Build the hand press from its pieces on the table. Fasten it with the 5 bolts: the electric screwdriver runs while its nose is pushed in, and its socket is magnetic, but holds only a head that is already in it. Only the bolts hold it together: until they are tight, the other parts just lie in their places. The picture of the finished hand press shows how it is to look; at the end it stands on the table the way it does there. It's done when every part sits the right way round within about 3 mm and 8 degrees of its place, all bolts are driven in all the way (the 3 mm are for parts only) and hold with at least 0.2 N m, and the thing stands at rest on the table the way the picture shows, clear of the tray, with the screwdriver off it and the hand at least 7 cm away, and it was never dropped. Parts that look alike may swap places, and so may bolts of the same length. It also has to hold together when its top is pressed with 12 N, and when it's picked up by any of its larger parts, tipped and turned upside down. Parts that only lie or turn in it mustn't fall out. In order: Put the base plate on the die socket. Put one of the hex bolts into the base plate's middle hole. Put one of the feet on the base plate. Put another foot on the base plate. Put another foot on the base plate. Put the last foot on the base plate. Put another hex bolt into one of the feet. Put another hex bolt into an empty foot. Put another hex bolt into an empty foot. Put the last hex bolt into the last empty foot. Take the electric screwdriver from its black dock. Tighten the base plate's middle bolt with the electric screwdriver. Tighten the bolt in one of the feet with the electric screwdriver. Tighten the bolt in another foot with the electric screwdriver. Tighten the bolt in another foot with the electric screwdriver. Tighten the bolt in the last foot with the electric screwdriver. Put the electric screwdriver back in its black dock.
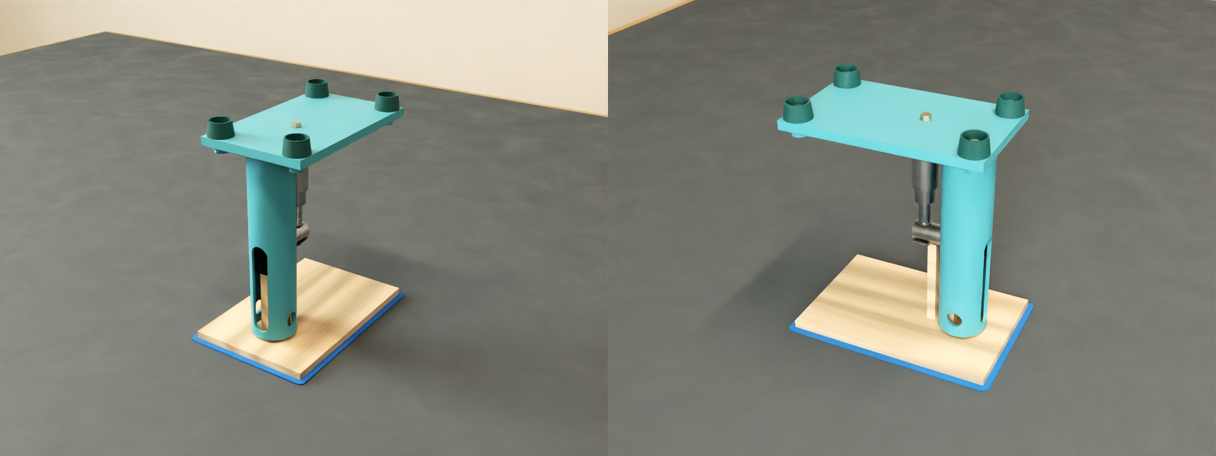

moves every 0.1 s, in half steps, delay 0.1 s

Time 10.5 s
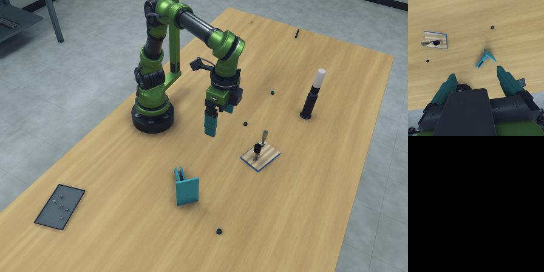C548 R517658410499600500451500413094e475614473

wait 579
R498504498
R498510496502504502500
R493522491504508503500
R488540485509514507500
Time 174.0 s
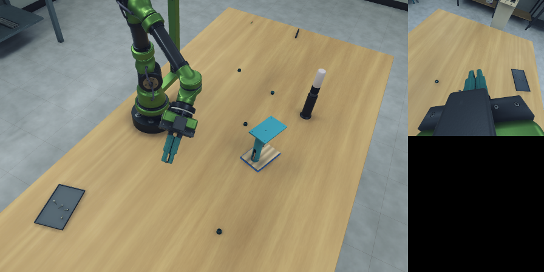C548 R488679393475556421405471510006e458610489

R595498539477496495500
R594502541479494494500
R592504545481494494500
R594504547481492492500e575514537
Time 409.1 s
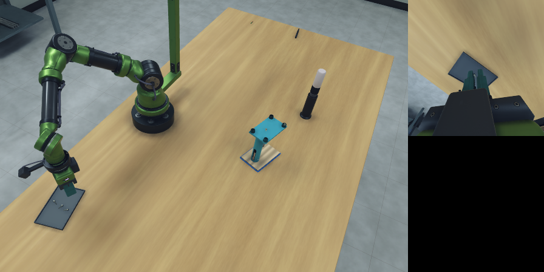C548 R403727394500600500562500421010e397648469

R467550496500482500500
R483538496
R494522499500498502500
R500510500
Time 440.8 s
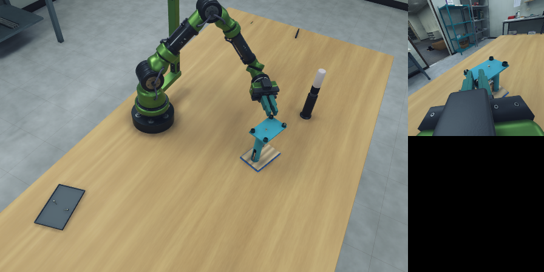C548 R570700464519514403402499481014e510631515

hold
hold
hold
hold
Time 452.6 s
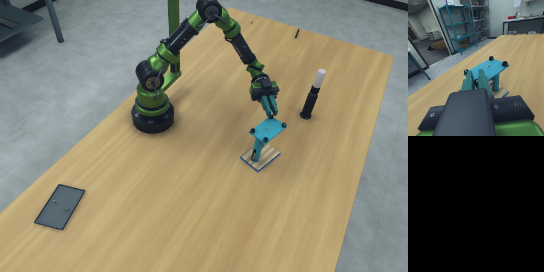C548 R570700464519514403402498481014e509631515

R485468490502508502500
R469462480504514502500
R449470464506524501500
R436480455508532501500
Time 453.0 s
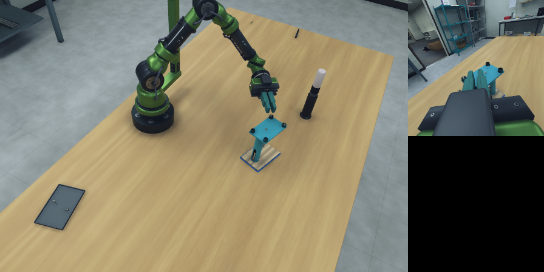C548 R565693461511517402401498488010e504626512

R430486452510536503500
R428488452510536503500
R428488450510538503500
R432488452510538503500
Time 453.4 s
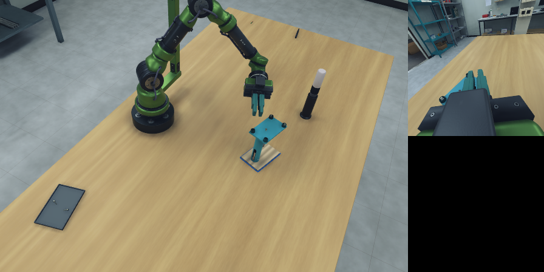C548 R549690450485524404401496514010e501622506

R430486454508536501500
R428486456508536501500
R426488457510538501500
R426490459510538499500
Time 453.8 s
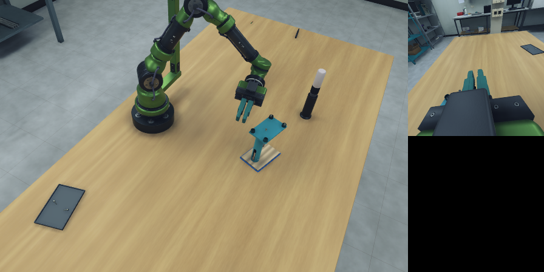C548 R534687440459530414409493541010e498620501

R424492459510536499500
R423496461510536497500
R423496463509536495500
R423496463507536495500
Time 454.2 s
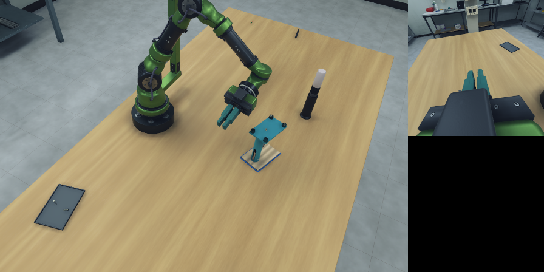C548 R517686431438537431423491564010e494618495

R421496465507536495500
R420496469507536493500
R418496472507536491500
R416496474507536489500
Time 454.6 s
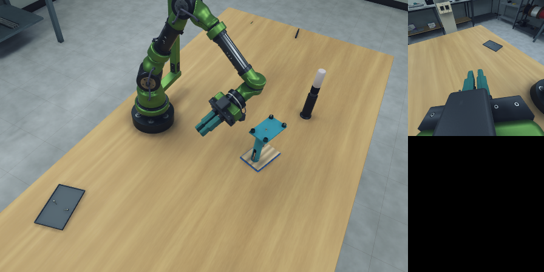C548 R500685424424544452443490582010e491616489

R416498474507536489500
R418502476505534489500
R418500476505534487500
R420500475504534485500
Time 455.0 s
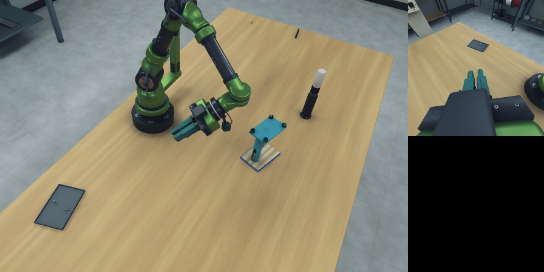C548 R481685418418552476466490593010e486615484

R420502475502536486500
R419506478503534488500
R415510480502534486500
R413514480500534486500
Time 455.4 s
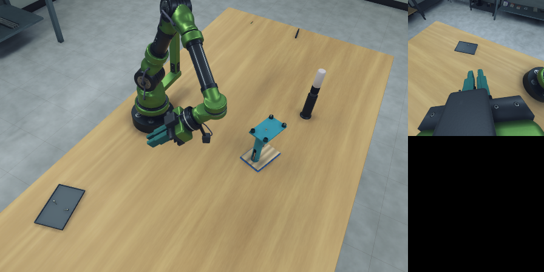C548 R463685413421561499491489599010e484616478

R413516476500534486500
R412520474498534486500
R413528476496534486500
R415536478494532487500
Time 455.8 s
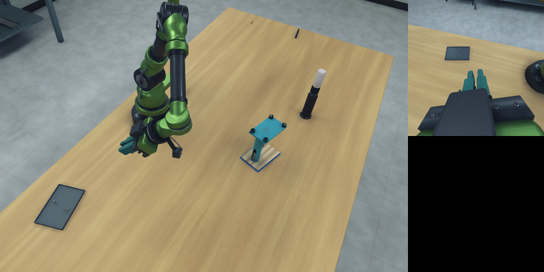C548 R447689409429568517513489599010e483618470

R415540478492530487500
R413542478492530487500
R413546482490528487500
R416552486489526489500
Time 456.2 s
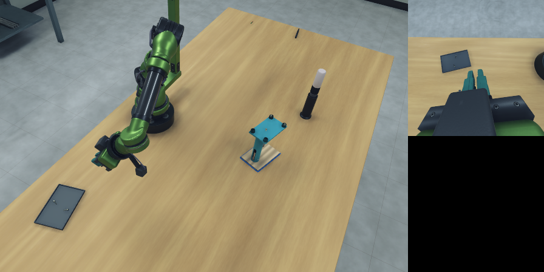C548 R425699404444577531538491592010e478625453

R422560485487524490500
R424564485487524492500
R424564485485524492500
R422564487485524492500
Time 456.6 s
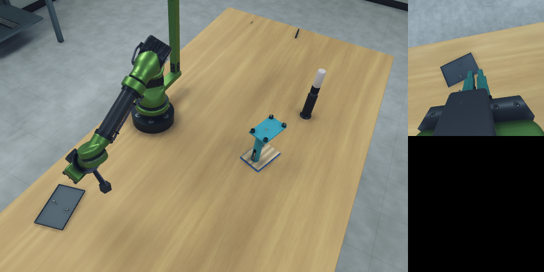C548 R408712401456583533555495584010e468633441

R422562489487522492500
R426560489487520492500e450552456
R440560489489516493500e471558457
R457556491492512497500e484556464
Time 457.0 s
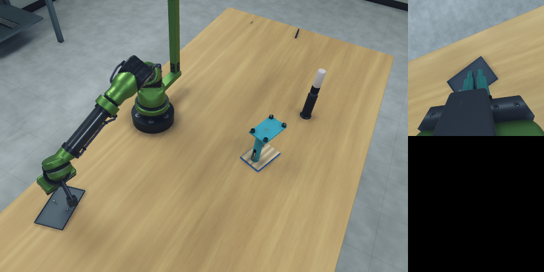C548 R391725399468589532568499573010e458644431

R477544495494506499500
R492528497e502524486
R502514498
hold
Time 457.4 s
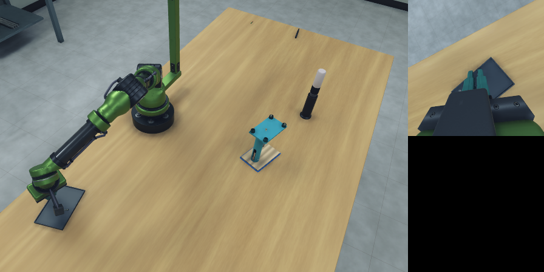C548 R387734398470590530571500571010e457650427

R500500500500500500500
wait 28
R500502500
R500508500
R500514500e507516491
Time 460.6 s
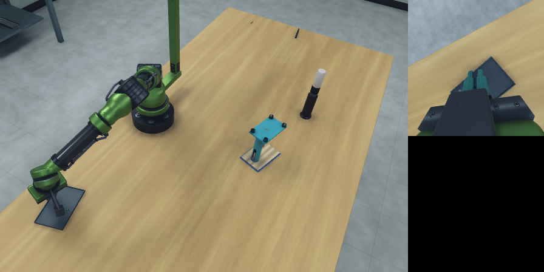C548 R387734398470590530571500571010e457650427

R500520500
R502522500e509520489
R500518500
R500510500
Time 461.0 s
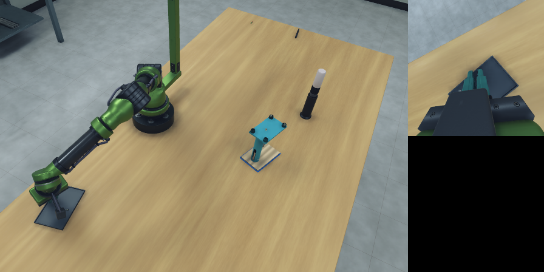C548 R387739398470590530571500571010e459654425

Re503508496
R500502500500500500490
hold
hold
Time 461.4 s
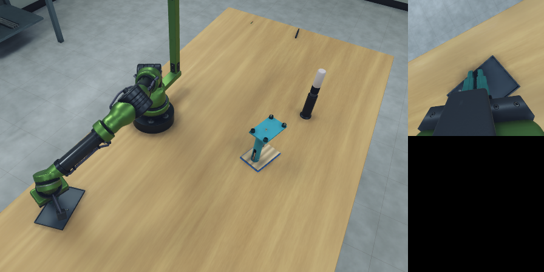C548 R387739398470590530571500571010e459655424

hold
hold
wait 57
R500496500
R502484502
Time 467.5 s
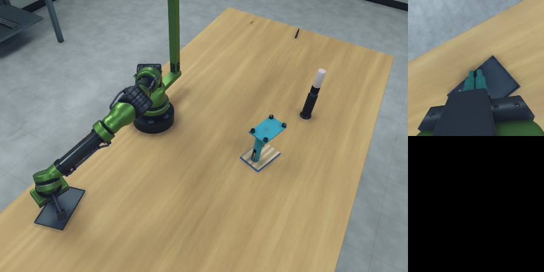C548 R387739398470590530571500571006e459655424

R521470504502506496500
R545464507503512492500
R570466512505518487500
R589472515506524483500
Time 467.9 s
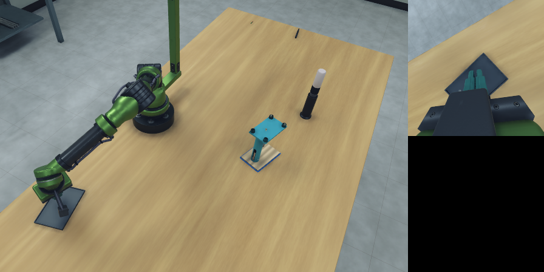C548 R396732399478591534576495565006e463650427

R599476516508526479500
R603478516508528479500
R605480516508528479500
R607482515510528479500
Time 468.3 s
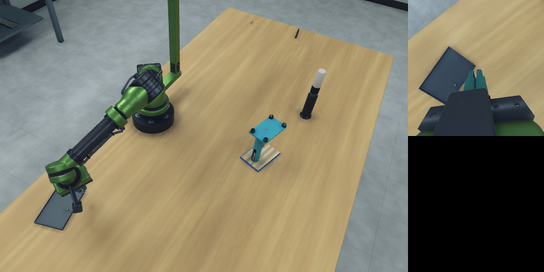C548 R417727403498591541586481548006e469645431

R607480519512528480500
R605480521516528482500
R604480524518526482500
R604480526520524483500
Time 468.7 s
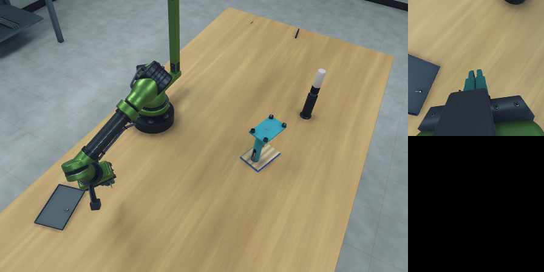C548 R440723407519586548590465527006e474641434

R606478527522524485500
R606478527525522487500
R604476530527522487500
R603476532527522487500
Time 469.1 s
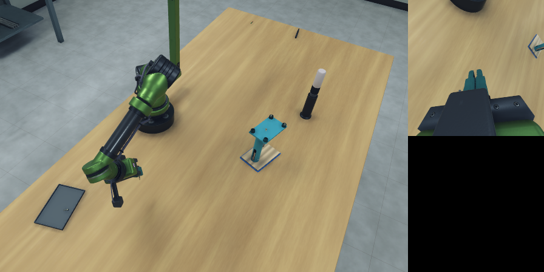C548 R463718413535574557589454505006e479639438

R603474532529520488500
R603472532531518488500
R600472530533516488500
R596474529533516490500
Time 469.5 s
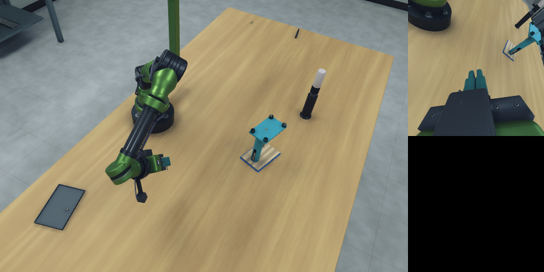C548 R485712420549557566584449482006e484637441

R594474531533516492500
R593474533533514492500e513496510
R589476534535512494500e501492508
R585476534535510494500e497492504
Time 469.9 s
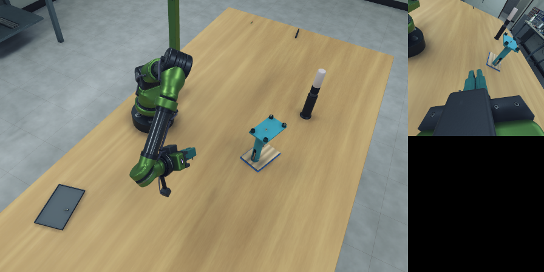C548 R505707427559537572578452460006e487636444

R582474532536508496500e498496504
R580474531536508498500e498498500
R576474531536506498500e496500498
R571474534536502500500e500502496
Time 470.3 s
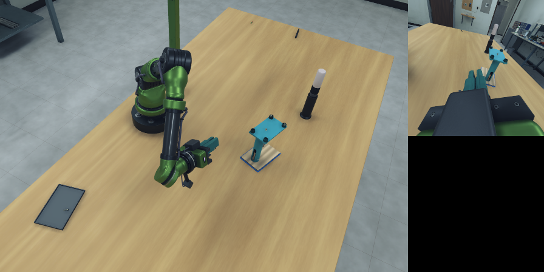C548 R522701435563515576575464445006e486636444

R566476532536500500500e505508495
R564476529536500500500e509512493
R563476525536498502500e511514493
R563476525536496502500
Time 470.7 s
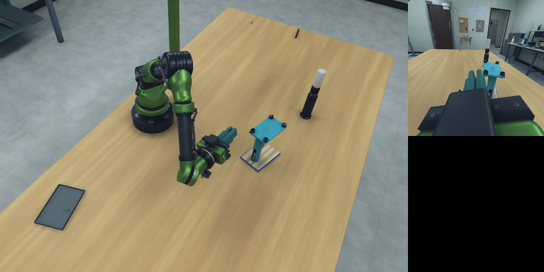C548 R537696441562494578576481438006e488638443

R559476525534498500500
R557480525534498500500
R545498521528498501500e519522492
R530522515518498502500
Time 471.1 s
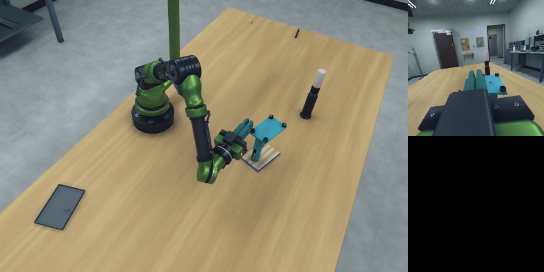C548 R549692447561475576578497437006e493642442

R515530508508500501500
R506526503
R502516500500500500500
hold
